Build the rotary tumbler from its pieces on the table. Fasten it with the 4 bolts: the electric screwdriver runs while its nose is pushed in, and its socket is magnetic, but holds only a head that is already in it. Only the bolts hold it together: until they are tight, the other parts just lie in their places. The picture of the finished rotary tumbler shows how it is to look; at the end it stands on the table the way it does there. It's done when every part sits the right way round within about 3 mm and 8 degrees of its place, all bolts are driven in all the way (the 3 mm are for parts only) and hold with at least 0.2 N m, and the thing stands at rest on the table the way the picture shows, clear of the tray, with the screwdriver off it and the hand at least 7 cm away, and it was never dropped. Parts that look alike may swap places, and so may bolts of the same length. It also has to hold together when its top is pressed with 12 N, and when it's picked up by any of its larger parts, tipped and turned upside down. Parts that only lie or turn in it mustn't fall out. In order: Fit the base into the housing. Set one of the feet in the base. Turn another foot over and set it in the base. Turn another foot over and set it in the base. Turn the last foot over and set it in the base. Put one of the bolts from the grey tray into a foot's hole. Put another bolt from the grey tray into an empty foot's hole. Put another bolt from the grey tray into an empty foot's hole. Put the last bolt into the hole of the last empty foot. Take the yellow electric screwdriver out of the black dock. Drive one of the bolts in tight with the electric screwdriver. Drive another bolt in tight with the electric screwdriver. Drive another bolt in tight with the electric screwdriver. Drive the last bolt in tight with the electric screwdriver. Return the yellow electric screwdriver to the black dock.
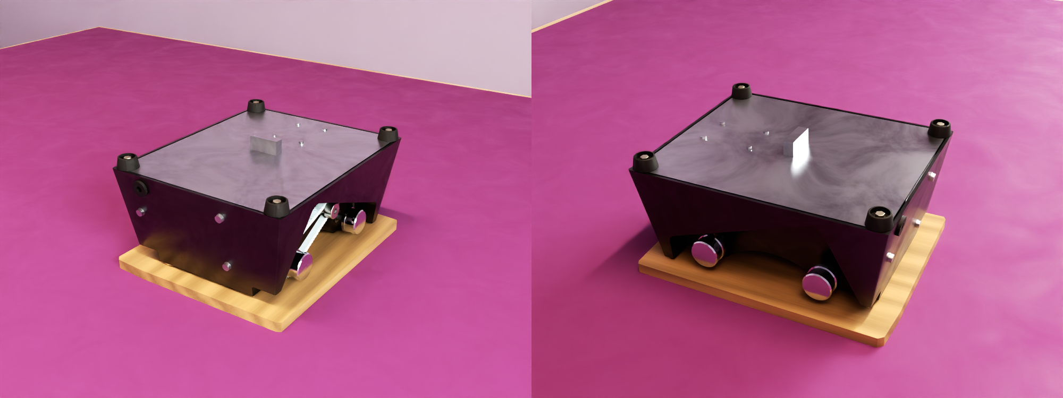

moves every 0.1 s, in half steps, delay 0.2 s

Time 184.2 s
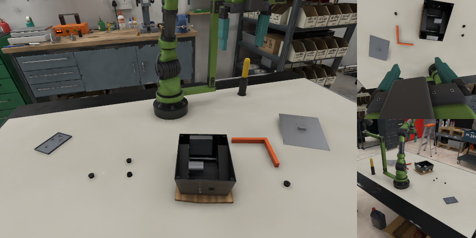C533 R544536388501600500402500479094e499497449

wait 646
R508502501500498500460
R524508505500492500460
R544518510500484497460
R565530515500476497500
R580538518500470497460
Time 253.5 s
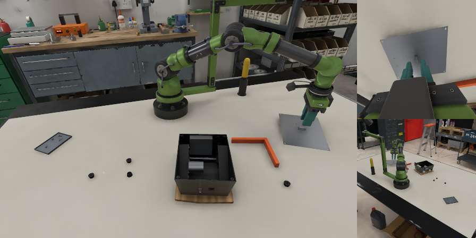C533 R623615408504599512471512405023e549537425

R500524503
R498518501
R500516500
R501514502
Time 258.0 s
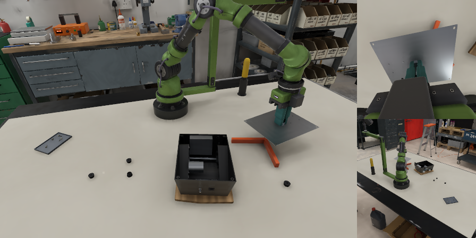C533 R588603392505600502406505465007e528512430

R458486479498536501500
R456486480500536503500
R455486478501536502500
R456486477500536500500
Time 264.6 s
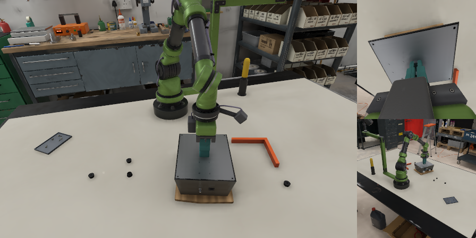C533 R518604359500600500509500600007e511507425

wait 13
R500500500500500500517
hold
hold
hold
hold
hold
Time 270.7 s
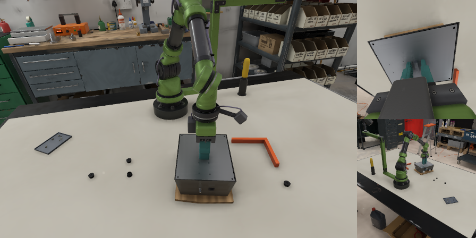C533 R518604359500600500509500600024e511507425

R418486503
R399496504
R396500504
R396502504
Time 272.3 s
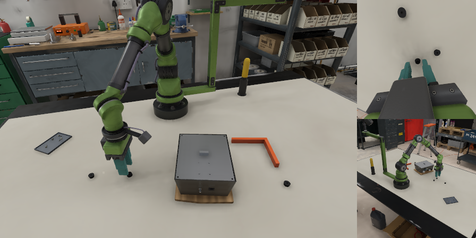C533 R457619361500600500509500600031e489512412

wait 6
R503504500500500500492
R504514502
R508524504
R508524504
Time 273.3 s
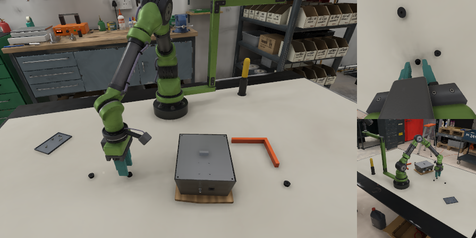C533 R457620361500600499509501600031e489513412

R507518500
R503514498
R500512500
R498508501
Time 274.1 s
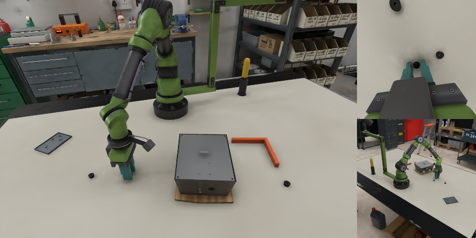C533 R459626361500600499509501600023e489515409

hold
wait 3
R500500500500500500495
hold
hold
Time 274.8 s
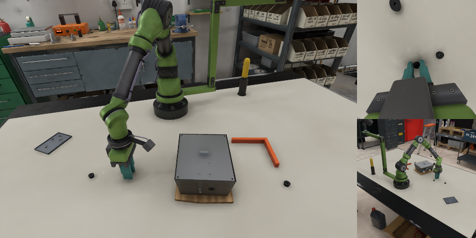C533 R459626361500600499509501600018e489515409

hold
R500500500500500500495
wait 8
R502492499
R503476498
R514458492500496500500
R533444481500488500500
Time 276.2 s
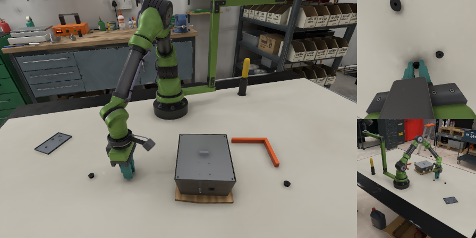C533 R459625361500600499509501600016e489515409

R552438470500482500500
R563436464500480500500
R569436462502478499500
R572440460502474499500
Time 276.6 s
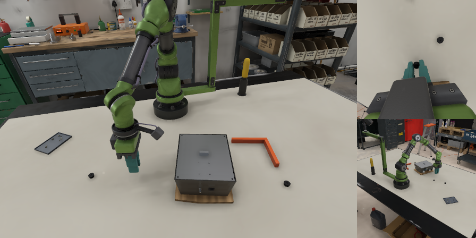C533 R467613356500600499499501600016e492511414

R575446458500472500500
R578456454500472500500
R576468455500474500500
R569482460499478498500
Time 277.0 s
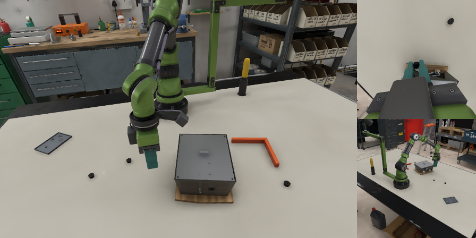C533 R484600347500600500479500598016e497510417

R555498467499482498500
R530516480500490500500
R511522492500496500500
R503514498
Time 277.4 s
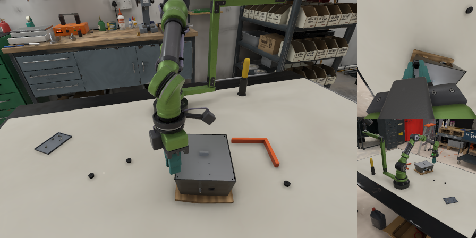C533 R497597339500600500464500593016e502513413

hold
hold
hold
hold
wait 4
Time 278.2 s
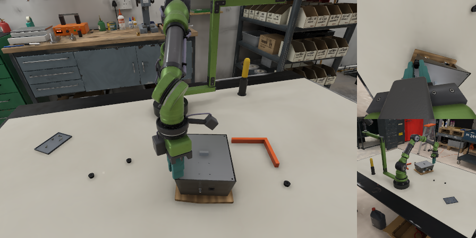C533 R498600338500600500463500593016e502515411

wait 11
R503504500
R505512504
R505516504
R504514502
R503512500
R501510502
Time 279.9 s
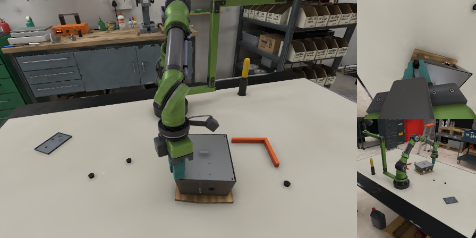C533 R499602339500600500463500593016e503515411

R500506500
hold
hold
hold
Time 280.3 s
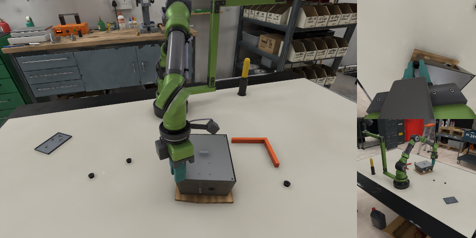C533 R499604339500600500463500593016e503515410

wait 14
R500500500500500500515
R500500500500500500508
hold
hold
hold
hold
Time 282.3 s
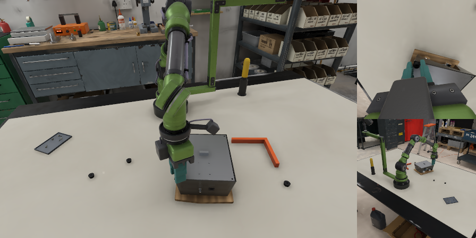C533 R499604339500600500463500593024e503515410

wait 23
R500500500500500500508
R495488504
R491472509500500497500
R470476524503500488500
R443492541509500479500
R428506554512500472500
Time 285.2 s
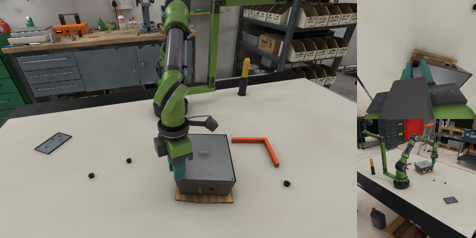C533 R498601340501600500463501593024e502514412

R429512562512500469500
R429518562512500469500
R428522557512500469500
R428526557514500468500
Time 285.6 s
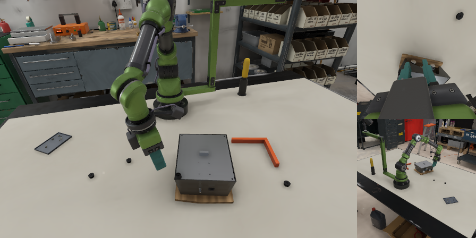C533 R484601351520598507464501593032e491511414

R428528557515500469500
R428530557513500471500
R431532555512500472500
R440536546510498476500
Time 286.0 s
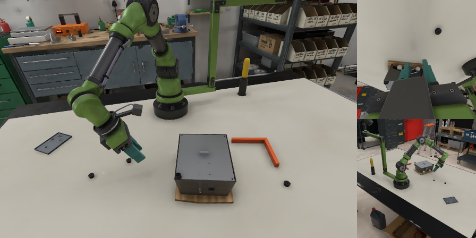C533 R468607364543589516464501593032e476514412

R451538535507498483500
R468538523505500489500
R483534510
R494524502
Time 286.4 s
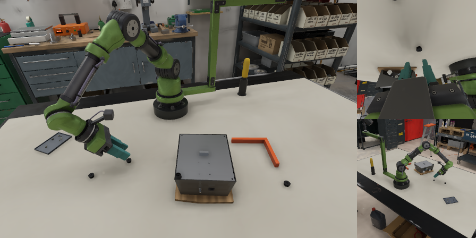C533 R455614374558578522463501593032e463523408

hold
hold
hold
hold
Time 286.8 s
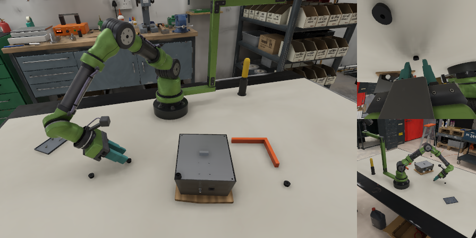C533 R452620375560577523464501593032e460527406

R500500500
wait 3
R503502500500500500492
R511510505
R515514507
R512516506
R511516505
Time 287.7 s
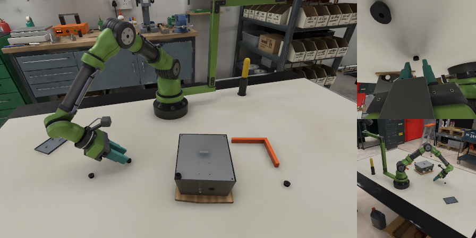C533 R454621376560577523464501593026e460527406

R508516501
R506512501
hold
R500502500
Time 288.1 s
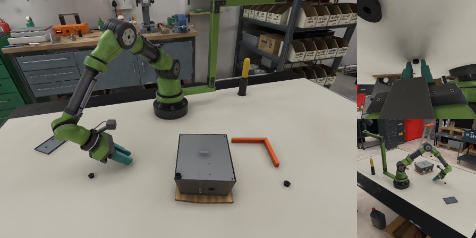C533 R456624377560577523464501593024e461527406

hold
hold
R500500500500500500497
R500500500500500500508
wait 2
R500500500500500500497
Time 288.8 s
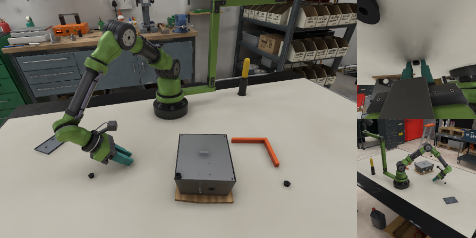C533 R456625377560577523464501593024e461527405

hold
hold
R500500500500500500508
hold
R500500500500500500497
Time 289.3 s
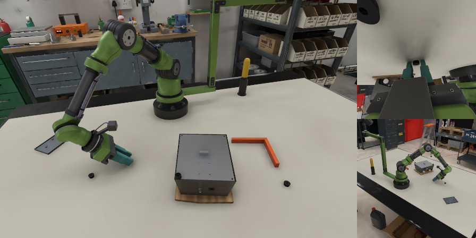C533 R456625377560577523464501593020e461527405

hold
hold
hold
hold
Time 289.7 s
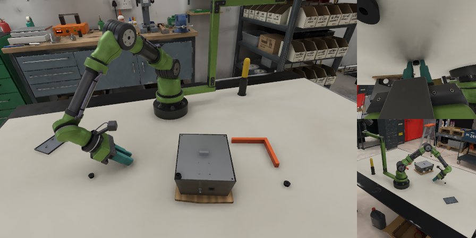C533 R456625377560577523464501593020e461527405

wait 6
R500500500500500503500
R500498500497500510500
R500496500493500517500
R500496500489500523500
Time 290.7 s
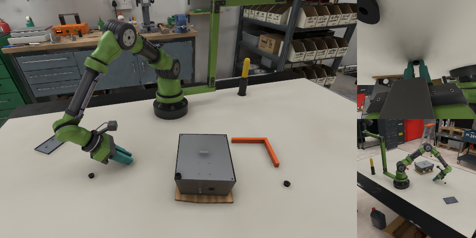C533 R456625377559577523464500593017e461527405

R500498500490500527500
R502500499488500531500
R503500500486500532500
R503500500486500532500
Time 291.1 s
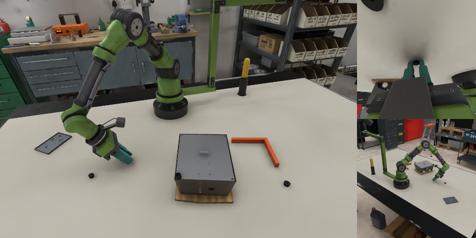C533 R456624377546587517464500593017e468520408

R502500499487500534500
R500500500487500534500
R501498502488500531500
R501498502488500528500
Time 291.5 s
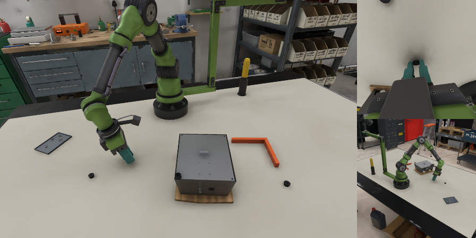C533 R457624377522597508464501593017e478512414

R501502502492500523500
R504506502
R507506503500500503500
R508506504
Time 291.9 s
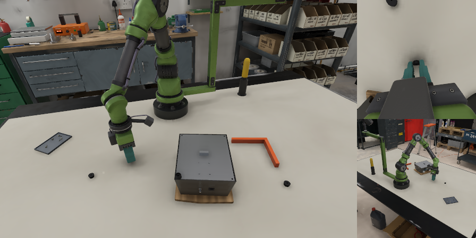C533 R457624377501600500464501593017e486508418

R510506503
R511506505
R511506505
R512504506
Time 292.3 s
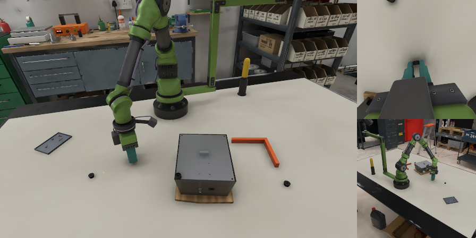C533 R458625378500600499464501593018e488508419

R512504506
R511506505
R507504503500500500506
R504502502
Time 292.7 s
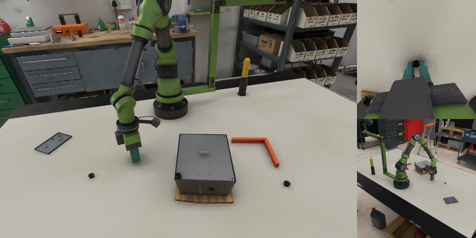C533 R461626379500600499464501593018e488508419

hold
hold
R499498498
R496496498
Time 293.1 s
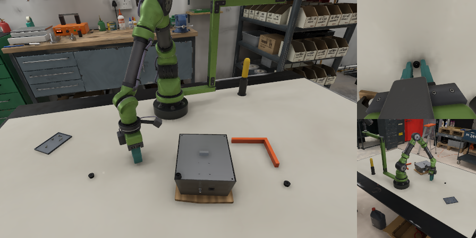C533 R462627379500600499464501593024e489508419

R495496496
hold
hold
hold
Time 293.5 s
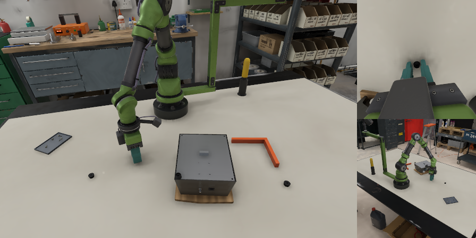C533 R461626379500600499464501593024e489507419

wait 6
R500500500500500500495
hold
hold
R500500500500500500495
hold
R500500500500500500495
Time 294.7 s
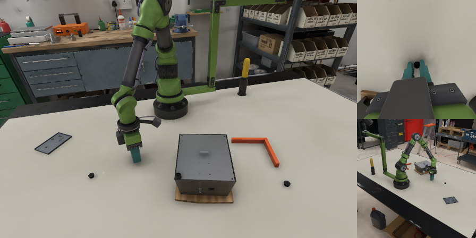C533 R461626379500600499464501593019e489508419

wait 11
R501490502
R504474502
R516456501
R536442501500502500500
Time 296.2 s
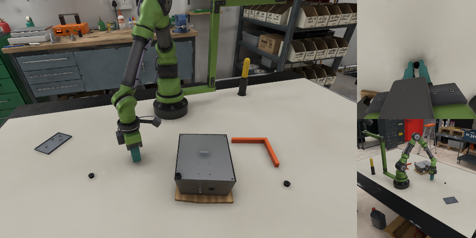C533 R461625379500600499464501593016e489507420

R552438504500506500500
R565438505502506499500
R570438504502506499500
R572440504500508500500
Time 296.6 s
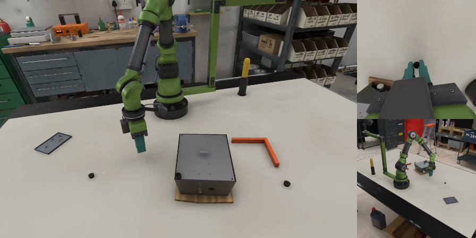C533 R469614379500600499466501594016e493502430

R576446506500508500500
R580452508502508499500
R580464508502508499500
R572480507500506500500
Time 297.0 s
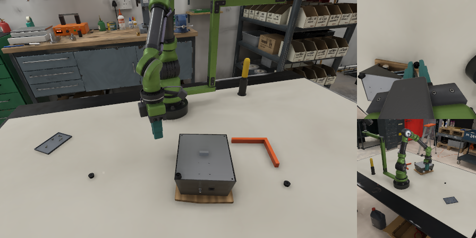C533 R485600380500600499471501596016e494497443

R552500507500504500500
R528520504
R510524503
hold
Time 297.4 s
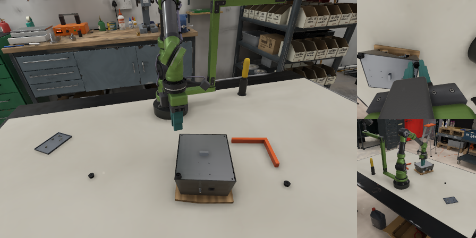C533 R500596382500600499475501597016e495496448

hold
hold
hold
hold
hold
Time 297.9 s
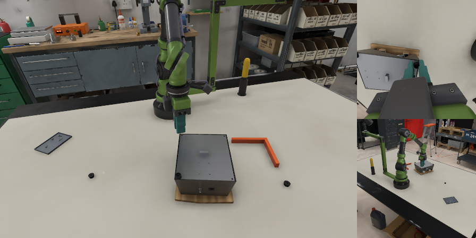C533 R501599382500600499475501597016e496497446

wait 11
R502504499
R504512499
R507520503
R507520503
R503514500
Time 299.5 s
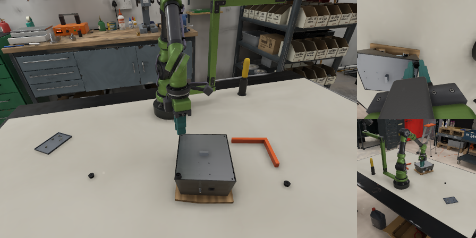C533 R502600382500600499475501597016e496497445

R500510500
R500508500
hold
hold
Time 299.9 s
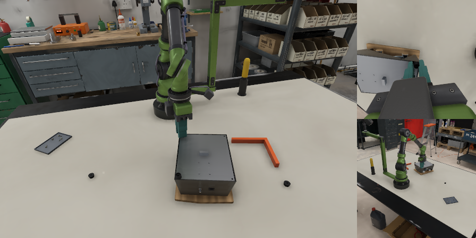C533 R502604383500600500475501597016e497498444

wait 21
R500502500500500500515
R500502500500500500508
hold
hold
hold
hold
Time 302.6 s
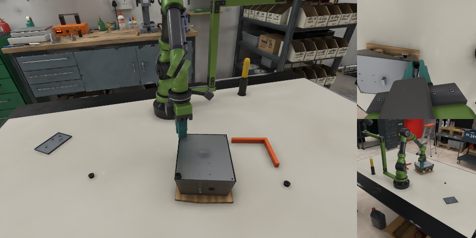C533 R502604383500600500475500597023e498498443

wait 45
R498490497500502500508
R492472496500502497500
R470470490501502492500
R438486483503506488500
